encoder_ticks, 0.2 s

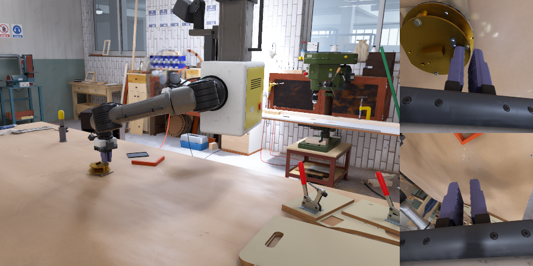R joints 52 60 -39 100 108 -93 54, 489 -324 265, -7 60 -80, -34 -77 -54, 14. L joints 75 17 -95 70 80 -76 -146, 600 75 63, 0 0 -100, -35 -94 0, 10. Torso joints 318. Base. Camera -440 1363 557, 39 -90 -22, -92 -40 1
2636,2733,1602,3182,3279,995,2660,14,2901,2243,966,2844,2956,1178,389,10,318,0,0,2048

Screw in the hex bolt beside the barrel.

2636,2733,1602,3182,3279,995,2660,14,2897,2239,975,2838,2948,1169,512,10,318,0,0,2048
